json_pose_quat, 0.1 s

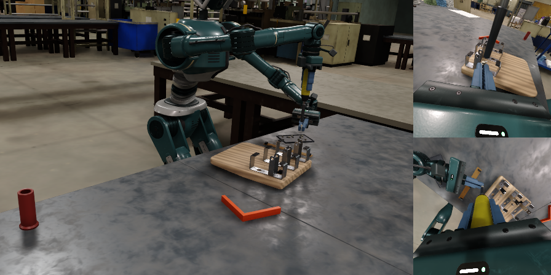R 518 1 1059, 1 1 -100, 71 -70 0, 33. L 519 12 888, 18 -96 -22, -98 -18 0, 3. Base. Camera 979 -1503 1353, -48 81 -33, 85 53 5
{"right": {"position": [0.518, 0.001, 1.059], "rotation": [0.002, -0.922, -0.388, -0.006], "gripper": 0.033}, "left": {"position": [0.519, 0.012, 0.888], "rotation": [0.398, 0.601, -0.500, 0.480], "gripper": 0.003}, "base": [0.000, 0.000, 0.000]}

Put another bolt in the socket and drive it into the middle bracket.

{"right": {"position": [0.520, 0.002, 1.051], "gripper": 0.000}, "left": {"gripper": 0.000}}
